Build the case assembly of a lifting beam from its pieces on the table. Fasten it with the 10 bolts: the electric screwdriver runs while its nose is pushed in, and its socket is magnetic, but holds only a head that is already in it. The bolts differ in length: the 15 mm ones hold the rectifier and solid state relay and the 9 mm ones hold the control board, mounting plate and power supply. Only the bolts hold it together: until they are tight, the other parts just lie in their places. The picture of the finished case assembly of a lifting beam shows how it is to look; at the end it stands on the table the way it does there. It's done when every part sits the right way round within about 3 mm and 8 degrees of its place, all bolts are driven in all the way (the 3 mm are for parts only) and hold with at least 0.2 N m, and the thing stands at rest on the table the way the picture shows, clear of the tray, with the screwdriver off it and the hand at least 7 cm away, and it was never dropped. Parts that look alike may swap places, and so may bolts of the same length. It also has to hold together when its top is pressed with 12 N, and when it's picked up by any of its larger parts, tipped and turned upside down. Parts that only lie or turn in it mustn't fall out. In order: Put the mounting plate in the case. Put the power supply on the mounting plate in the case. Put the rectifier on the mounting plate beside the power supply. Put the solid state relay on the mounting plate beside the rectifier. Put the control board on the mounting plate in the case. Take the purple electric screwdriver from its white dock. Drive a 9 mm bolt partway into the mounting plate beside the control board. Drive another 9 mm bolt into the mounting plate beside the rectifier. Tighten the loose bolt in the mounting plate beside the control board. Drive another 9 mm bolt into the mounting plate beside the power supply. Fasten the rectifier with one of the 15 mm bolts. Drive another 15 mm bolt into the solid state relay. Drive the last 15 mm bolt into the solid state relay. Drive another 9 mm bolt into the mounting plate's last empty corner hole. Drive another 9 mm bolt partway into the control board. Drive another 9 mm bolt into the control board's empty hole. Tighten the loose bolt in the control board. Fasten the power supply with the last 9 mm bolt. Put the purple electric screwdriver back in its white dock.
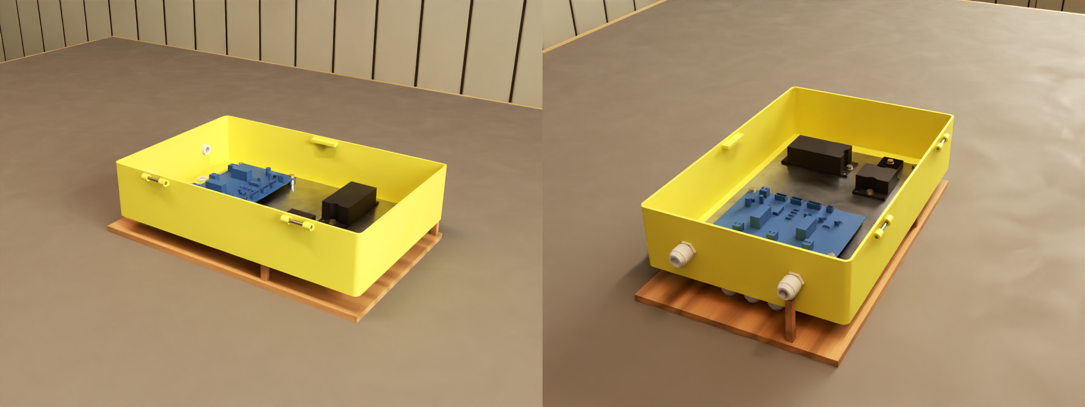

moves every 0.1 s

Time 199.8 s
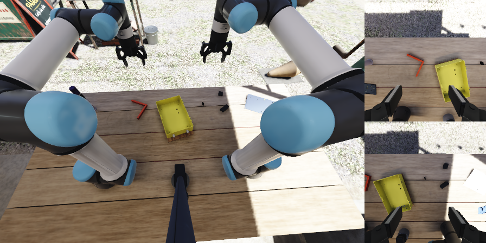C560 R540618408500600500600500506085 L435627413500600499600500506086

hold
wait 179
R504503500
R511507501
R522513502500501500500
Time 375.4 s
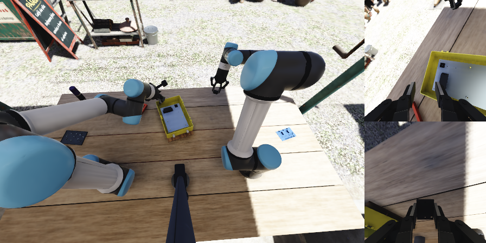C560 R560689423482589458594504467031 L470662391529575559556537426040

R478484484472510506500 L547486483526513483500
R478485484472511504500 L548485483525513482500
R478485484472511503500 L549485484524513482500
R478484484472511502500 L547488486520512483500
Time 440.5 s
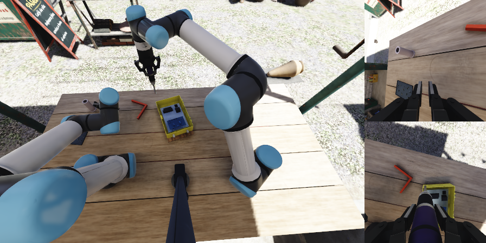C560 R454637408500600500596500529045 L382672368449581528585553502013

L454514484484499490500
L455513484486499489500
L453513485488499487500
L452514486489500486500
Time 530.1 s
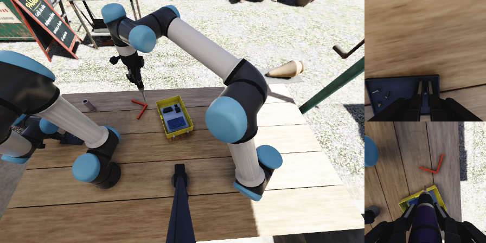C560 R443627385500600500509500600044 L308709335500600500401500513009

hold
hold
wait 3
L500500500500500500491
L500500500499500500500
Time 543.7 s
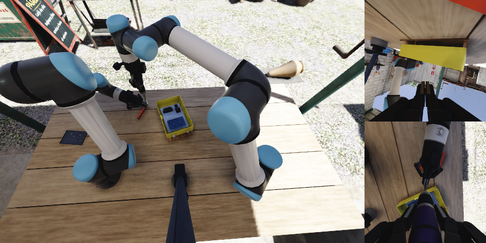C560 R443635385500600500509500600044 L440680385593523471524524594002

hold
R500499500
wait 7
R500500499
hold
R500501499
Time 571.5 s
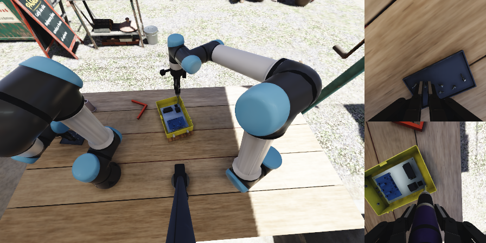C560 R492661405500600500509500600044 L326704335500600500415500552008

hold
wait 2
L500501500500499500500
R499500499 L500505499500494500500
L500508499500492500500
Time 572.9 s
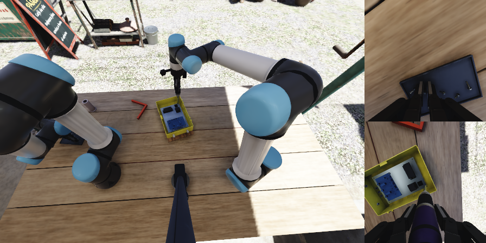C560 R492661405499600500509500600044 L326709335500600500411500545008

R499501501
R498501500
R499500499
R500500499
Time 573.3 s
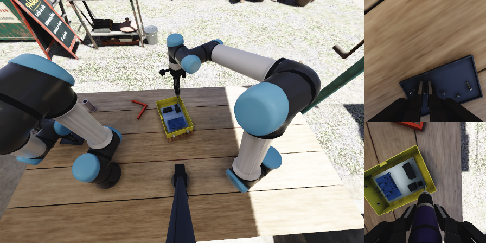C560 R492661405500600500509500600044 L326709335500600500411500545008

hold
hold
R500500500
hold
hold
hold
hold
hold
L500501500
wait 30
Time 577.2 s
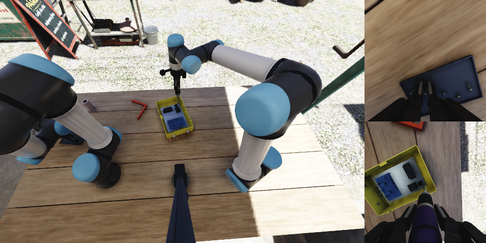C560 R492661405500600500509500600044 L326709335500600500411500545008

hold
R500501500 L500501500500500500495
R500502499 L500501500499500501500
R500504499 L500501500498500501500
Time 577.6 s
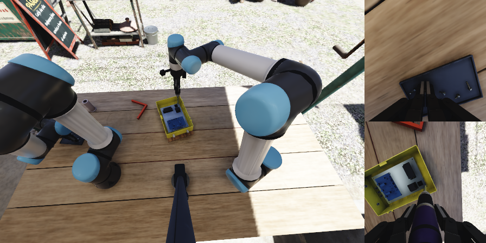C560 R492662405500600500509500600044 L326709335499600499411500545002

R500505500
R500506500
hold
L500500501
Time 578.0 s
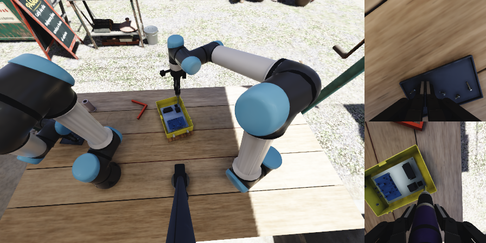C560 R492662405500600500509500600044 L326709335499600499411500545002

R500505500 L500497501
L500494500
L500492500
L500493500
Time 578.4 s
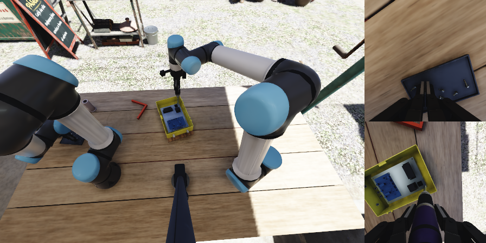C560 R492663405500600500509500600044 L326706335499600499411500545002

hold
hold
hold
hold
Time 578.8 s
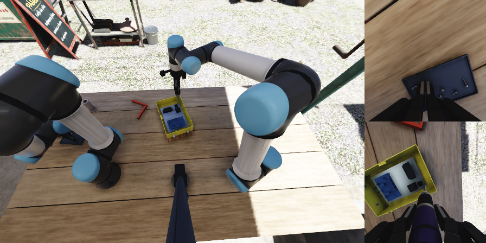C560 R492663405500600500509500600044 L326706335499600498411500545002

R500504499
hold
R500504499
hold
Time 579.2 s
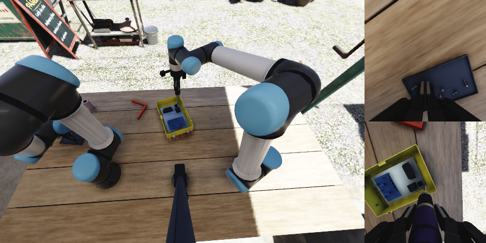C560 R492663405500600500509500600044 L326706335499600498411500545002

hold
R500504500
R500505500
hold
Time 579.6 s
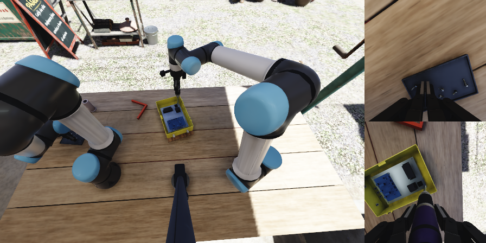C560 R492663405500600500509500600044 L326706335499600498411500545002

hold
hold
hold
hold
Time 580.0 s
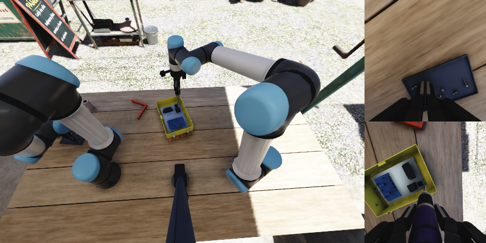C560 R492663405500600500509500600044 L326706335499600498411500545002

hold
hold
hold
hold
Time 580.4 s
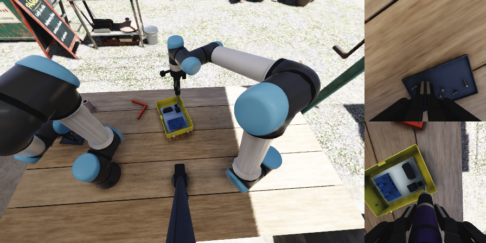C560 R492663405500600500509500600044 L326706335499600498411500545002

R501504499
hold
hold
R500504500
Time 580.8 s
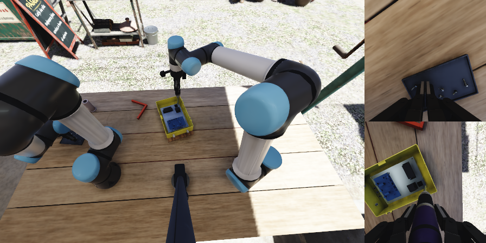C560 R492663405500600500508500600044 L326706335499600498411500545002

hold
hold
hold
hold
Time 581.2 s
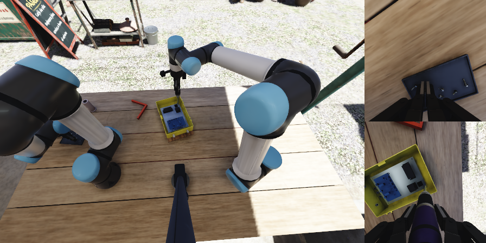C560 R492663405500600500509500600044 L326706335499600498411500545002

hold
hold
hold
hold
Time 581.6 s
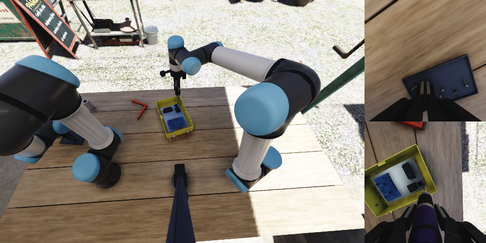C560 R492663405500600500509500600044 L326706335499600498411500545002

hold
hold
hold
hold
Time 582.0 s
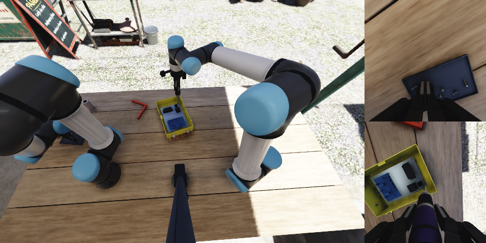C560 R492663405500600500509500600044 L326706335499600498411500545002

hold
hold
hold
hold
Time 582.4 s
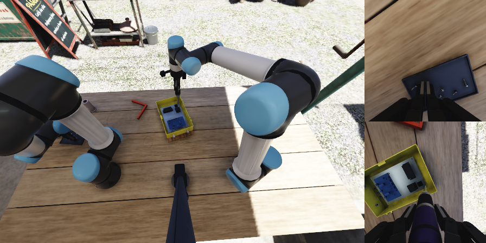C560 R492663405500600500509500600044 L326706335499600498411500545002

hold
hold
hold
hold
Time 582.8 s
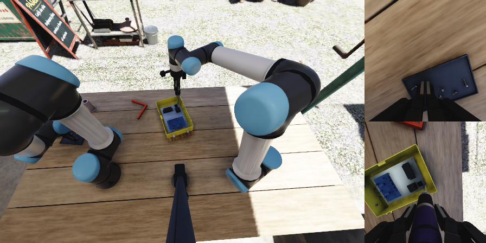C560 R492663405500600500509500600044 L326706335499600498411500545002

hold
hold
hold
hold
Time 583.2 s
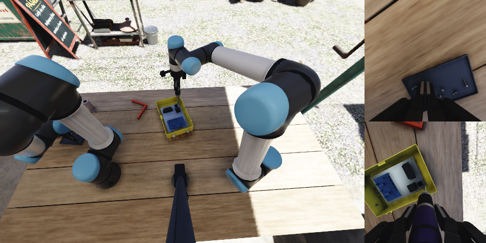C560 R492663405500600500509500600044 L326706335499600498411500545002

hold
hold
hold
hold
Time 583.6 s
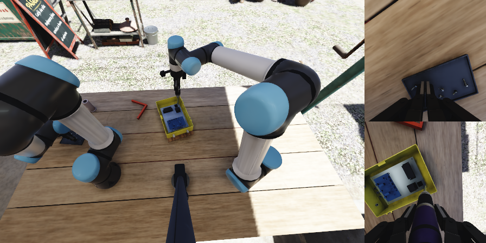C560 R492663405500600500509500600044 L326706335499600498411500545002

hold
hold
hold
hold
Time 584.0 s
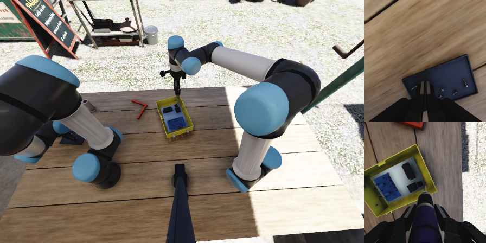C560 R492663405500600500509500600044 L326706335499600498411500545002

hold
hold
hold
R500500499
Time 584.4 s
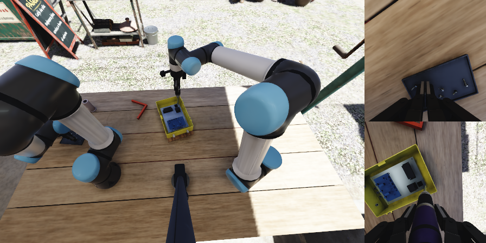C560 R492663405500600500509500600044 L326706335499600498411500545002

R500492499
R500484499
R500477499
R500476498
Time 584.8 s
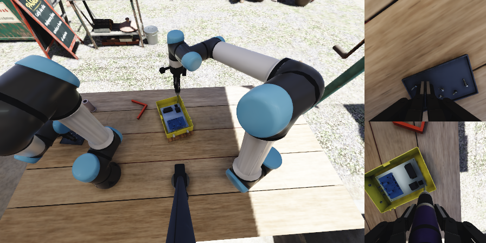C560 R492656405500600500509500600044 L326706335499600498411500545002

R498483493
R496489484
R493493473
R490496462
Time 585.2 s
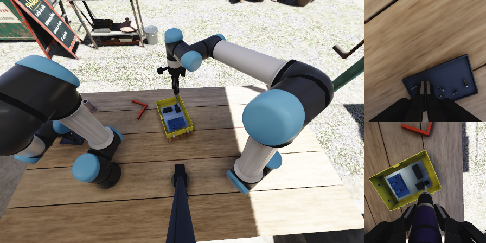C560 R490652396500600500509500600044 L326706335499600498411500545002

R488497455
R488499452
R488500451
R487501451
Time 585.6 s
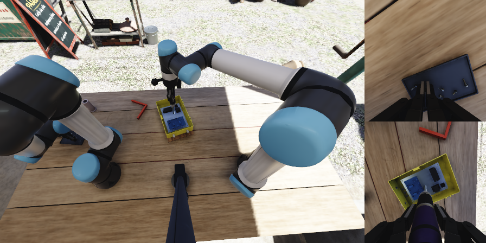C560 R484653374500600500509500600044 L326706335499600498411500545002

R487502451
R488502453
R489504455
R491504463
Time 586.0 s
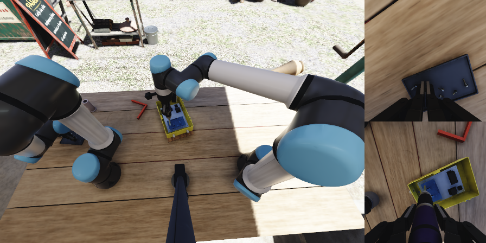C560 R479654354500600500509500600044 L326706335499600498411500545002

R493506474
R496507485
R499510494
R500508500
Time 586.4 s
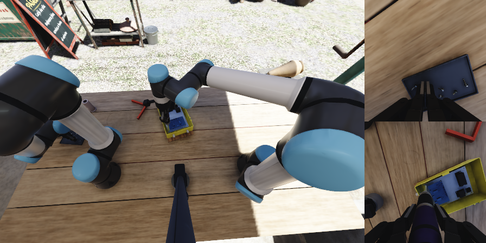C560 R478658349500600500509500600044 L326706335499600498411500545002

R500504501
hold
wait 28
R500500500
R501502500
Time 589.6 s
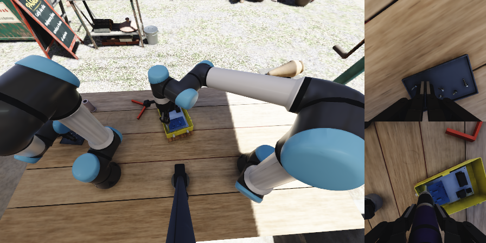C560 R478659349500600500509500600044 L326706335499600498411500545002

R501503500
R500503500
R500503501
R500503501
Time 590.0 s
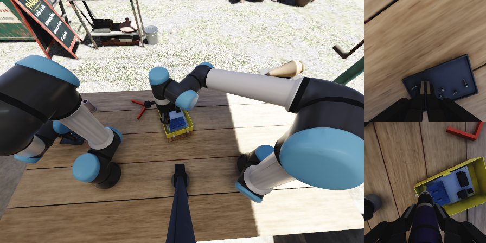C560 R478661349500600500509500600044 L326706335499600498411500545002

R500502500
R500499500
hold
hold
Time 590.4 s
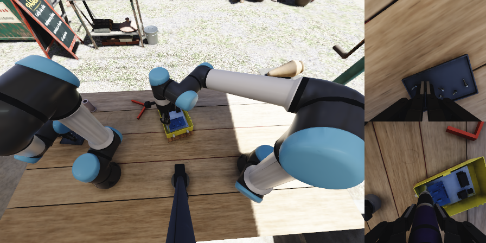C560 R478662349500600500509500600044 L326706335499600498411500545002

hold
hold
hold
hold
hold
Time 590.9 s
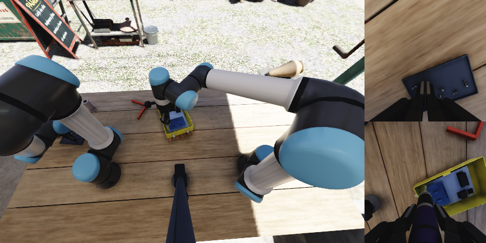C560 R478662349500600500509500600044 L326706335499600498411500545002

hold
hold
hold
hold
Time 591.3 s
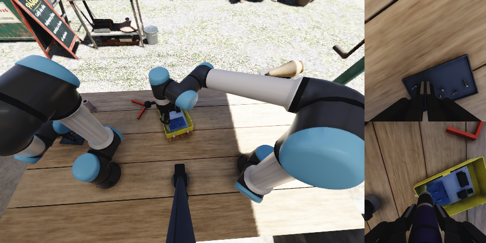C560 R478661349500600500509500600044 L326706335499600498411500545002

hold
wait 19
R500500500
R500502500
R501504500
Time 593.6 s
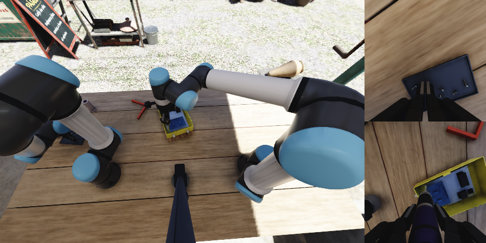C560 R478662349500600500509500600044 L326706335499600498411500545002

R501505500
R501505500
R500504500
hold
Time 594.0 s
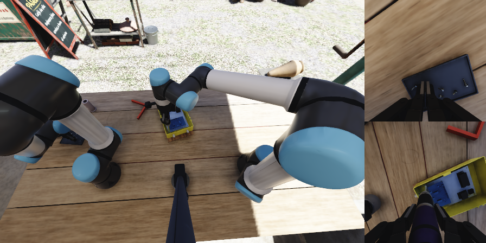C560 R478663349500600500509500600044 L326706335499600498411500545002

R500504499
hold
hold
hold
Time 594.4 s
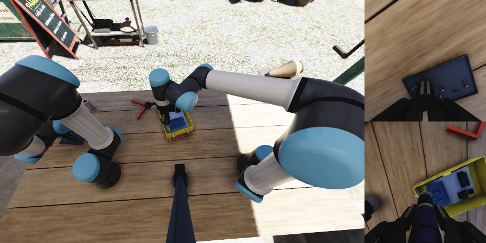C560 R478663349500600500509500600044 L326706335499600498411500545002

hold
R501504500
hold
hold
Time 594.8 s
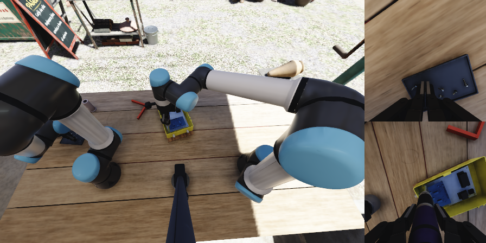C560 R478663349500600500509500600044 L326706335499600498411500545002

hold
hold
hold
hold
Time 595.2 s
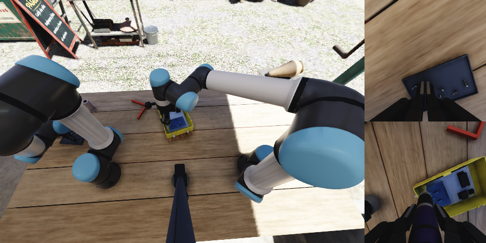C560 R478663349500600500509500600044 L326706335499600498411500545002

hold
hold
R500504500
hold
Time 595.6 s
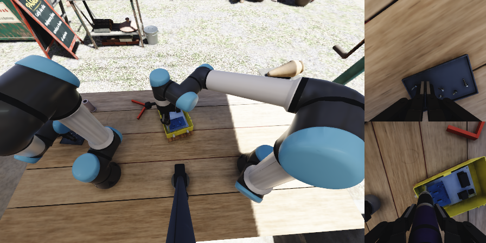C560 R478663349500600500508500600044 L326706335499600498411500545002

hold
hold
hold
hold
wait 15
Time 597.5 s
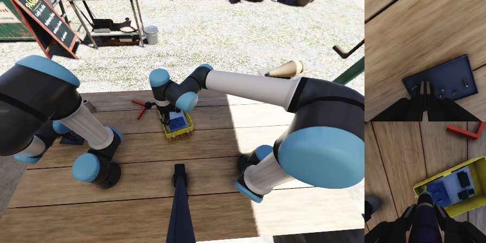C560 R478663349500600500509500600044 L326706335499600498411500545002

R500498500 L501497500
R500489500 L502492501
R500481500 L508489504
R499473501 L516490508500502499500
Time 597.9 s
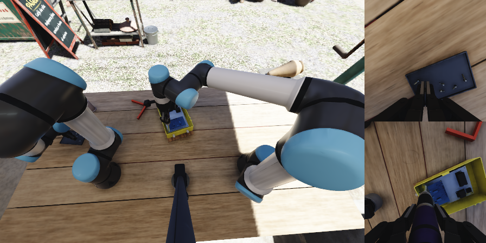C560 R478658349500600500509500600044 L329702336499600499411500545002

R495471505 L527492513501506495500
R490472511 L539492518503511490500
R482473519 L545491520505516486500
R474473527 L547491521507520481500
